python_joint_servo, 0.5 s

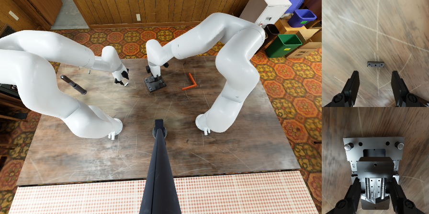R joints 50 15 -7 121 3 44 -69, 416 17 97, -1 1 -100, -93 -36 0, 50. L joints 46 -3 -36 150 -3 33 68, 417 261 68, 0 0 -100, 82 -57 0, 56. Camera -104 -3 782, 36 -2 -93, -5 -100 0
right.servo_j([0.880, 0.265, -0.114, 2.112, 0.056, 0.766, -1.209])
right.gripper.move(0.050)
left.servo_j([0.806, -0.054, -0.624, 2.621, -0.055, 0.568, 1.191])
left.gripper.move(0.056)

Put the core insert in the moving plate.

right.servo_j([0.875, 0.300, -0.105, 2.112, 0.051, 0.737, -1.228])
right.gripper.move(0.041)
